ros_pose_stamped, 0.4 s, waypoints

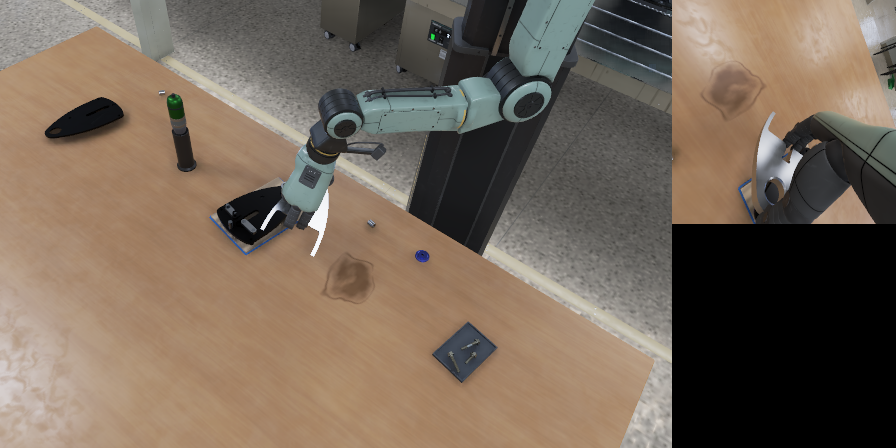R 188 -388 118, -54 -13 -83, 82 -32 -48, 99, tips 20 -1 149, 31 116 150, 8 117 150, -13 52 68. Base. Camera 973 -292 998, -63 -3 -77, -13 99 7
pose: {position: {x: 0.1881, y: -0.3876, z: 0.1180}, orientation: {x: -0.766, y: -0.573, z: 0.267, w: 0.115}}
gripper: {position: 0.0986}
thumb: {thumb_x: 0.0201, thumb_y: -0.0013, thumb_z: 0.1492}
index: {index_x: 0.0307, index_y: 0.1164, index_z: 0.1500}
middle: {middle_x: 0.0085, middle_y: 0.1166, middle_z: 0.1497}
ring: {ring_x: -0.0135, ring_y: 0.0519, ring_z: 0.0676}
base: {forward: 0.0000, left: 0.0000, turn_left: 0.000}

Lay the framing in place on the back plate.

pose: {position: {x: 0.1432, y: -0.4451, z: 0.1024}, orientation: {x: -0.874, y: -0.477, z: 0.085, w: 0.037}}
gripper: {position: 0.0840}
thumb: {thumb_x: 0.0206, thumb_y: 0.0322, thumb_z: 0.1487}
index: {index_x: 0.0293, index_y: 0.0990, index_z: 0.1518}
middle: {middle_x: 0.0082, middle_y: 0.0996, middle_z: 0.1494}
base: {forward: 0.0001, left: 0.0000, turn_left: 0.000}
